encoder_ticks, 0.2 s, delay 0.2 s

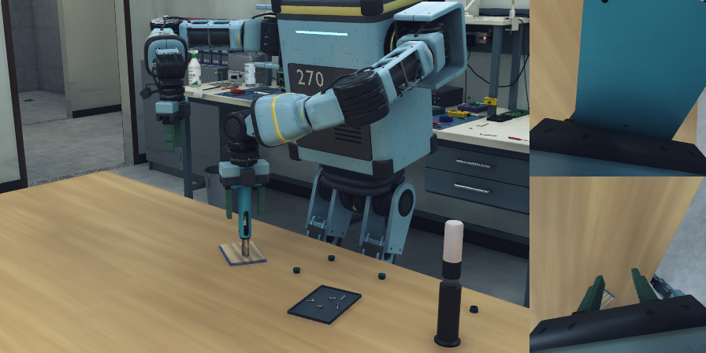R joints 102 63 -104 123 85 -80 -60, 362 -288 232, 0 1 -100, -87 -50 0, 48. L joints 86 14 -103 95 -105 75 -36, 392 15 120, 1 0 -100, -87 49 -1, 64. Torso joints 511. Base. Camera 1469 1200 650, -67 -69 -27, -72 70 -1
3214,2765,862,3442,3020,1143,1360,48,3027,2210,876,3125,855,2902,1640,64,511,0,0,2048

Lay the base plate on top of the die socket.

3217,2765,865,3440,3023,1141,1358,48,3011,2207,863,3107,842,2888,1614,55,510,0,0,2048
